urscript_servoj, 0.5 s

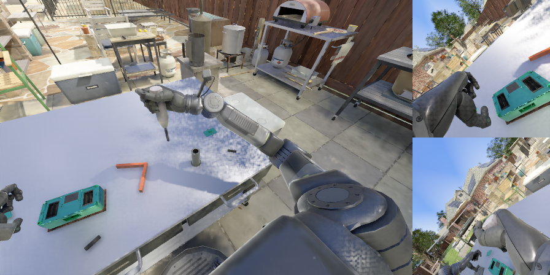R joints 41 44 -30 106 120 -29 33, 496 -83 353, -17 98 8, 98 16 11, 0, tips 36 64 102, 20 36 74, 5 36 75, -9 30 71, -21 28 70. L joints 22 64 -25 126 31 -59 42, 480 296 139, 30 1 -95, -95 13 -30, 29, tips 16 -17 108, 16 -77 108, 6 -44 75, -10 -40 66, -21 -39 59. Torso joints 267. Base. Head -32 43. Camera 92 -44 598, 57 -39 -72, -54 -84 3
servoj([0.7115, 0.7672, -0.5313, 1.8569, 2.0991, -0.5135, 0.5708]) # right
rq_move(255) # right
set_thumb([0.036, 0.064, 0.102]) # right
set_index([0.020, 0.036, 0.074]) # right
set_middle([0.005, 0.036, 0.075]) # right
set_ring([-0.009, 0.030, 0.071]) # right
set_little([-0.021, 0.028, 0.070]) # right
servoj([0.3825, 1.1110, -0.4314, 2.1918, 0.5426, -1.0266, 0.7293]) # left
rq_move(179) # left
set_thumb([0.016, -0.017, 0.108]) # left
set_index([0.016, -0.077, 0.108]) # left
set_middle([0.006, -0.044, 0.075]) # left
set_ring([-0.010, -0.040, 0.066]) # left
set_little([-0.021, -0.039, 0.059]) # left
set_torso([0.267])
set_base([0.000, 0.000, 0.0000])
set_head([-0.5672, 0.7566])

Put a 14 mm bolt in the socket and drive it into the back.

servoj([1.1252, 0.4774, -0.7299, 1.5069, 2.0342, -0.6716, 0.7287]) # right
set_thumb([0.034, 0.074, 0.096]) # right
set_index([0.019, 0.044, 0.052]) # right
set_middle([0.003, 0.041, 0.051]) # right
set_ring([-0.011, 0.040, 0.047]) # right
set_little([-0.022, 0.040, 0.044]) # right
servoj([0.3069, 1.1761, -0.4419, 2.1018, 0.6936, -1.0651, 0.7401]) # left
rq_move(234) # left
set_thumb([0.017, -0.030, 0.106]) # left
set_index([0.018, -0.061, 0.108]) # left
set_ring([-0.010, -0.040, 0.065]) # left
